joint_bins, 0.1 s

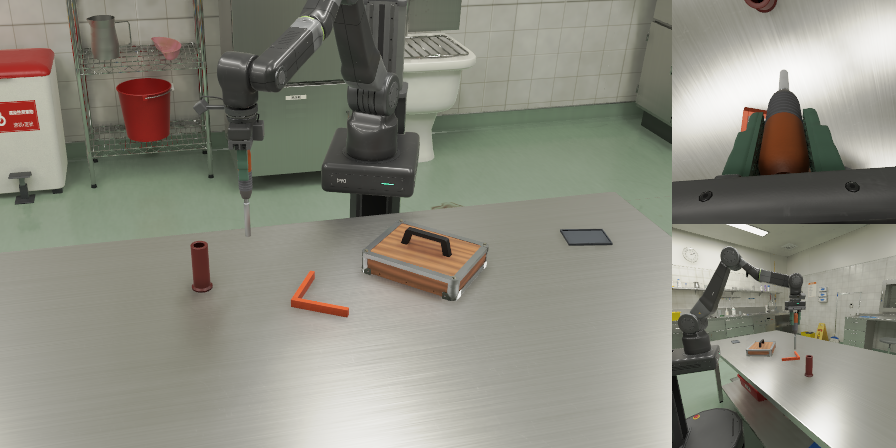R joints 16 44 58 0 78 67, 625 -225 285, 0 1 -100, -99 -12 0, 30. Torso joints 474. Base. Camera 2184 189 1005, -88 -12 -47, -14 99 1

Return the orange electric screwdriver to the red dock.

133 135 114 128 135 123 0 128 128 128 128
